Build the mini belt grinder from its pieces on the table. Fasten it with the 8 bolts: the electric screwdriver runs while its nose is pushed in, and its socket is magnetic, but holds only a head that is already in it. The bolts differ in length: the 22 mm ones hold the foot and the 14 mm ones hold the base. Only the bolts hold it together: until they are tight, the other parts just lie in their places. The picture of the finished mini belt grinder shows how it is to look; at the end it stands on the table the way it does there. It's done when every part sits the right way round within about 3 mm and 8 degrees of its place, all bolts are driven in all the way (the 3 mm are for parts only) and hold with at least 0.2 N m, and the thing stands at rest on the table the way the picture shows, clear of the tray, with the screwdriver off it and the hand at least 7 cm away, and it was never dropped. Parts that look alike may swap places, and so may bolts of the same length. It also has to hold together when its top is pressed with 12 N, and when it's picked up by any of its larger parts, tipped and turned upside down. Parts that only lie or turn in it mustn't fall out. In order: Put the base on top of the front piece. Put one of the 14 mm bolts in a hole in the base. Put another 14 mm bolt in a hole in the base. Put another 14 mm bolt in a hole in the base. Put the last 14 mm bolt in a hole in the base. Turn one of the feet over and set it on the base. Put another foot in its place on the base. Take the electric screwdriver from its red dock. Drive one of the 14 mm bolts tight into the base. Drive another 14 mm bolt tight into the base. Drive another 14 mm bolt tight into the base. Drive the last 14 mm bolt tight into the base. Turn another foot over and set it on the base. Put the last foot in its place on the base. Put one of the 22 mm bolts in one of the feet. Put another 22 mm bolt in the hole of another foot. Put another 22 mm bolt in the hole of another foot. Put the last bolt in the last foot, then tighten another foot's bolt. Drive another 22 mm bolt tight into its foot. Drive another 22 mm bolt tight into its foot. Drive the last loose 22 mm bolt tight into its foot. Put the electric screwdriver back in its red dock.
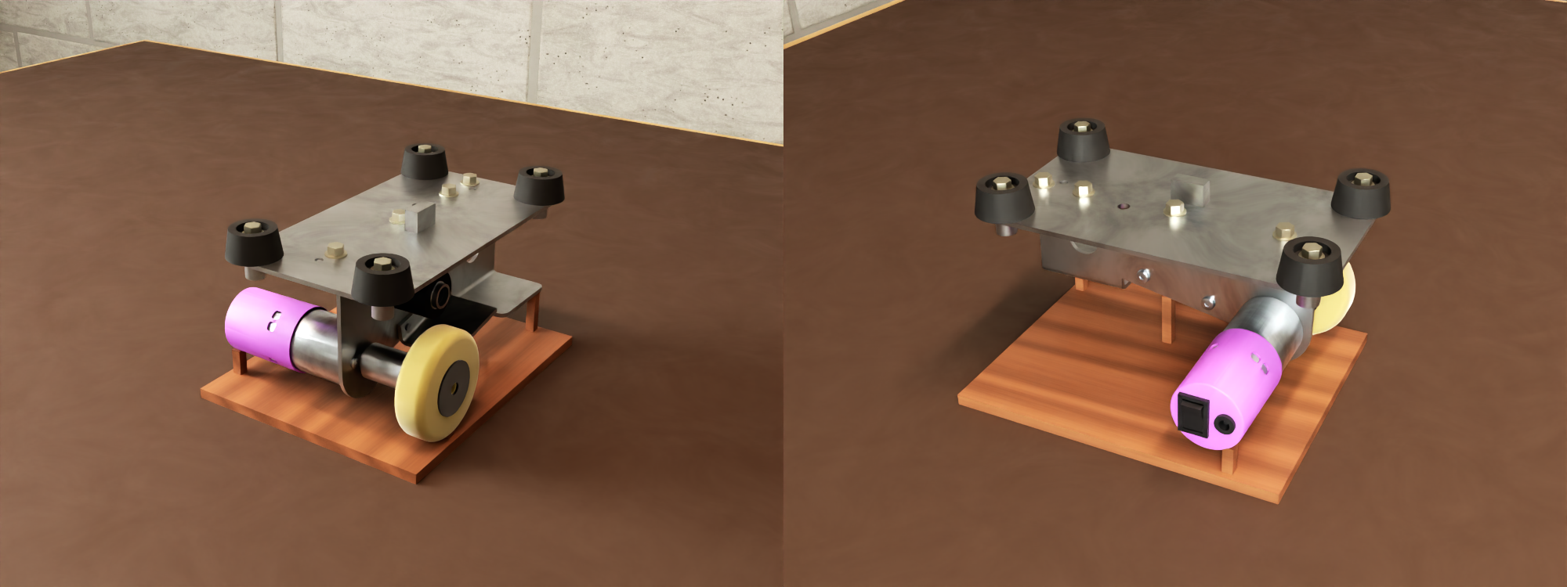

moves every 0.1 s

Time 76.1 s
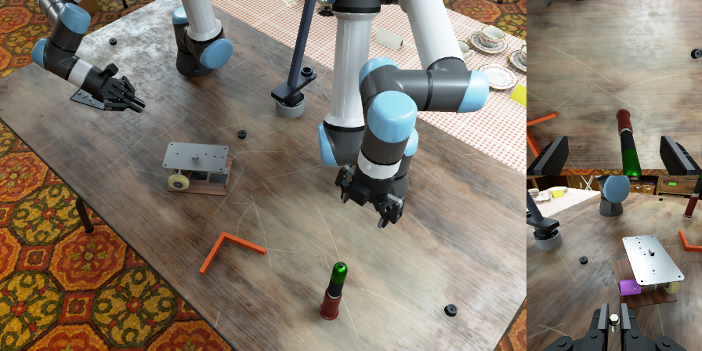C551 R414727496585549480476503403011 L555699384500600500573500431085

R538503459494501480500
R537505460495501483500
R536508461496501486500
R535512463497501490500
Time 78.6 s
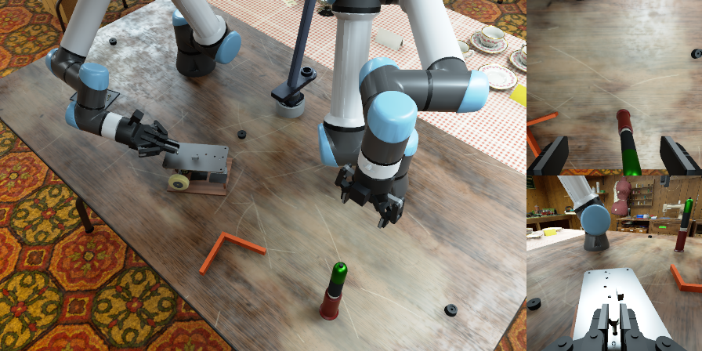C551 R439741470595523477476503403011 L555699384500600501573500431085

R500503499
R500503499
R500503500
hold
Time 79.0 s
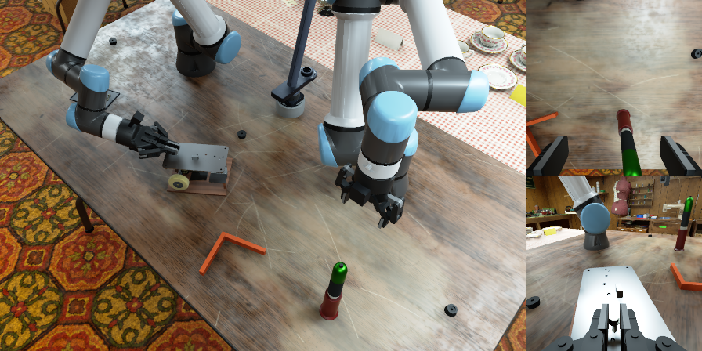C551 R439742470595523477476503403011 L555699384500600501573500431085

hold
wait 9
R500501500
R500502500
R500503500
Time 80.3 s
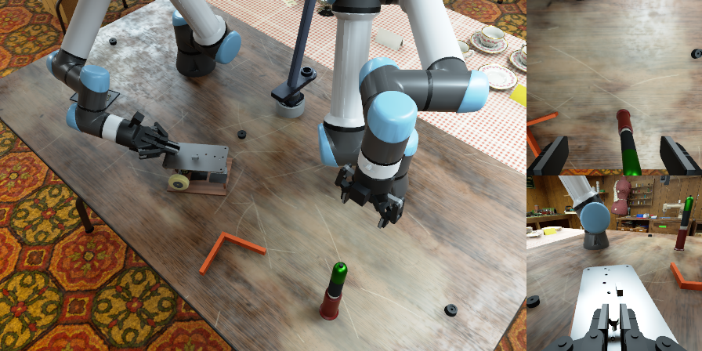C551 R439743470595523477476503403011 L555699384500600501573500431085

R500503500
R500503500
hold
hold
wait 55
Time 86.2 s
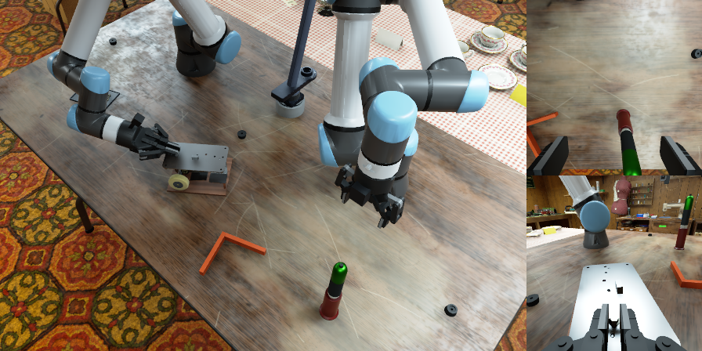C551 R439744470595523477476503403011 L555699384500600501573500431085

R500500500500500500514
R500500500500500500505
hold
hold
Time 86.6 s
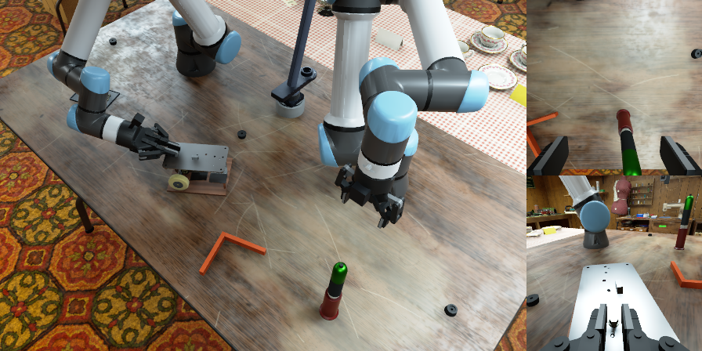C551 R439744470595523477476503403016 L555699384500600501573500431085

R500498500
R500492500
R499486502
R493481507
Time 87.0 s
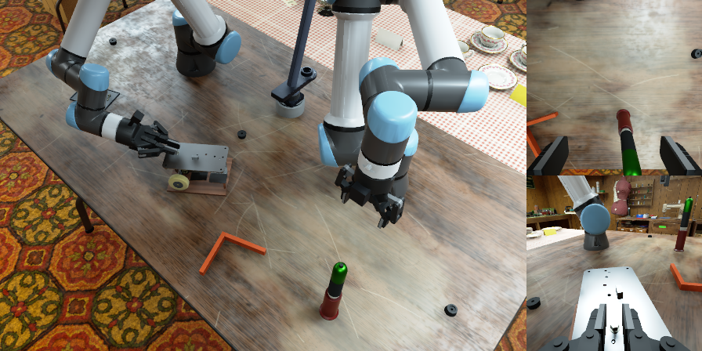C551 R439740470595523477476503403016 L555699384500600501573500431085

R485479514499500502500
R476482524498499505500
R469487532498498508500
R465491536496497512500
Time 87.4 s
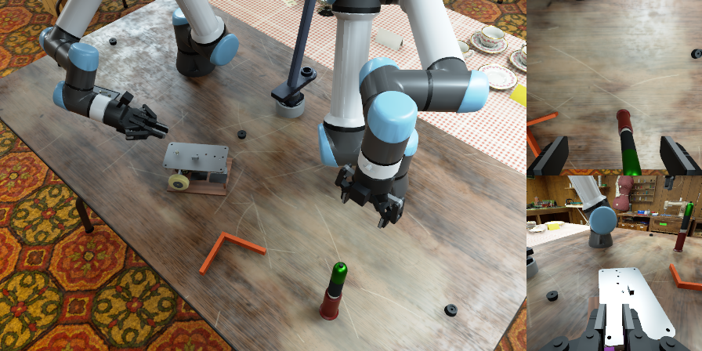C551 R429732480593529477476499403016 L555699384500600501573500431085

R463495537495496516500
R461498538494495520500
R460500538494494522500
R460502537495493522500
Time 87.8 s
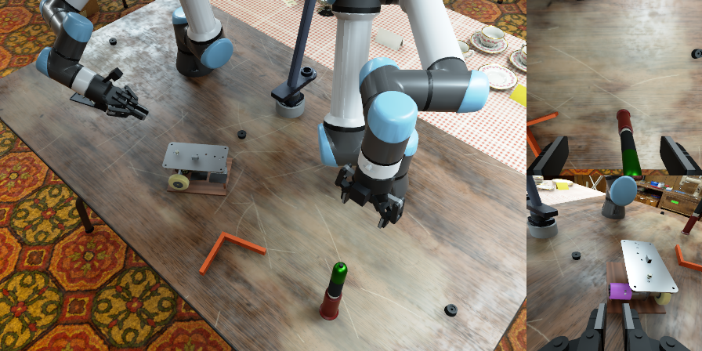C551 R412731497583552478484484403016 L555699384500600501573500431085

R460504537495492522500
R460505538496491522500
R461505538497491522504
R461506538497490523500
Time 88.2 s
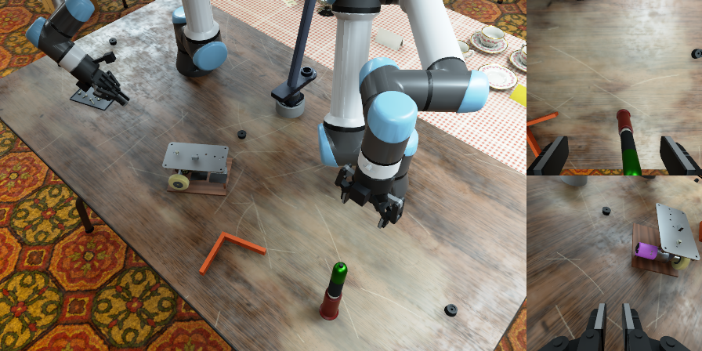C551 R395733514565574482502475403016 L555699384500600501573500431085

R460507537498490523500
R460508538499489522500
R461509538499489521500
R461512537500489522500
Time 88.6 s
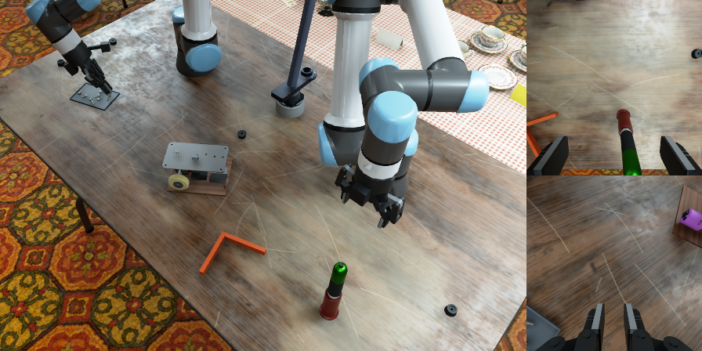C551 R378736530542590487525475406020 L555699384500600501573500431085

R460514537501488522500
R461515536502488522500
R463518536503489521500
R465522535503490519500
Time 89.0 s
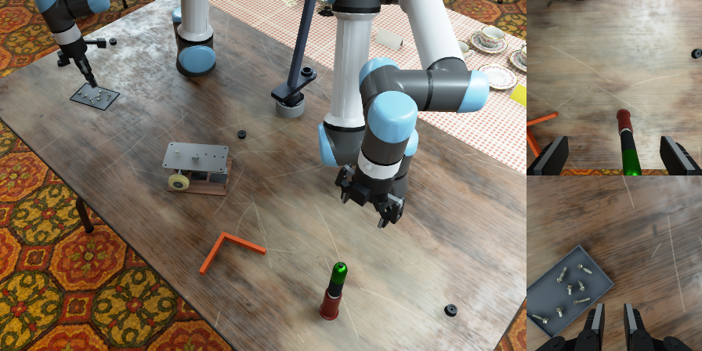C551 R361743546514599493546487412020 L555699384500600501573500431085

R467525533503491516500
R471529529503493512500
R478531522503496508500
R487528513
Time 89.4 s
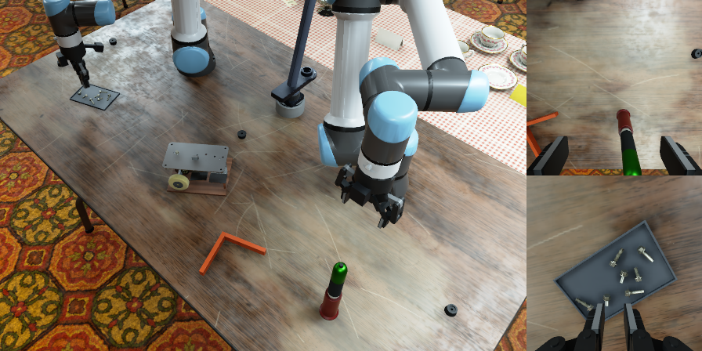C551 R349755559498600497556498417020 L555699384500600501573500431085

R493523507
R497517502
R500511500
R501505500
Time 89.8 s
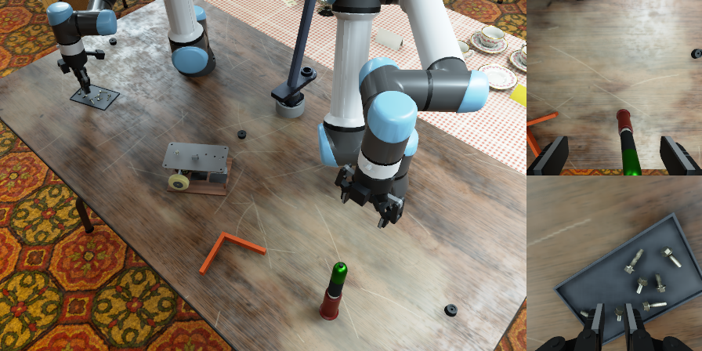C551 R347763561497600497557499418020 L555699384500600500573500431085

hold
hold
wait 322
R500500499
R501501497500501501500
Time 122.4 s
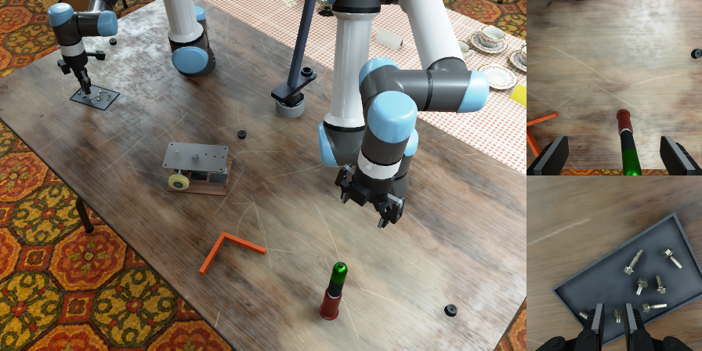C551 R348763560496600497556500417020 L555699384500600501573500431085

R502502496500503501500
R502503497
R501504498
R500505499
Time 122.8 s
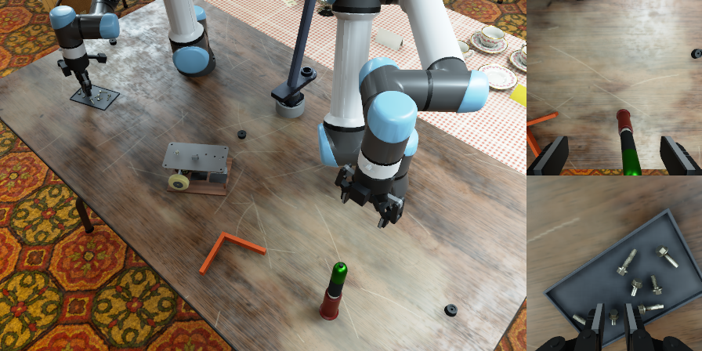C551 R348765559496600498554500416020 L555699384500600501573500431085

R500506500
R500505500
R499504500
hold
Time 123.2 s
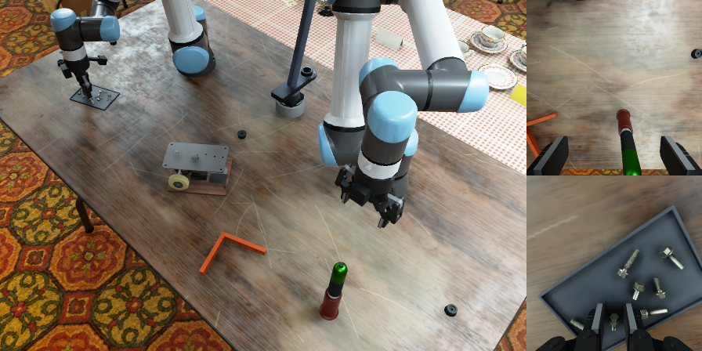C551 R348767559496600498554500416020 L555699384500600501573500431085

hold
hold
R501501500500500500480
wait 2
R500500500
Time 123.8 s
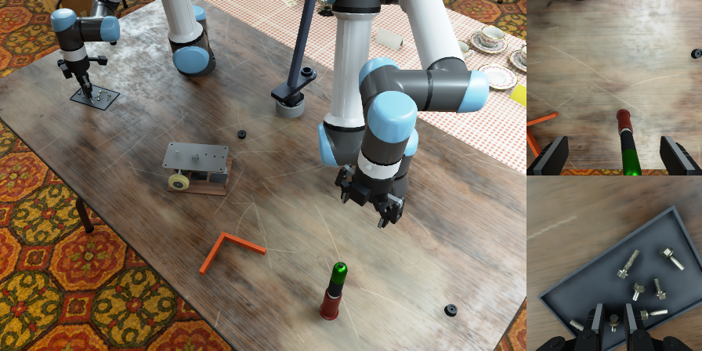C551 R348767559496600498554500416020 L555699384500600501573500431085

hold
hold
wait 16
R500495500
R500488500
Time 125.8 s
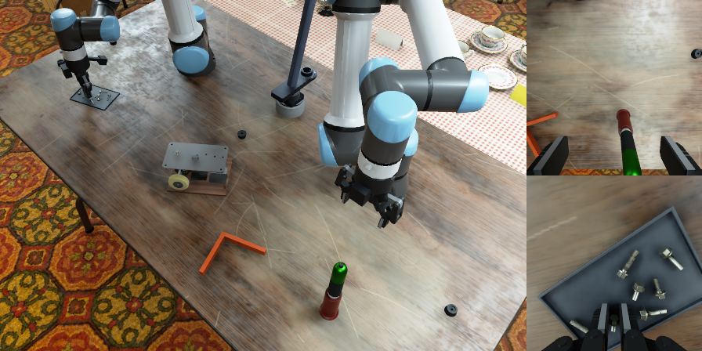C551 R348766559496600498554500416011 L555699384500600501573500431085

R502478496
R505469491499501499500
R512465480497504498500
R519466470495508497500
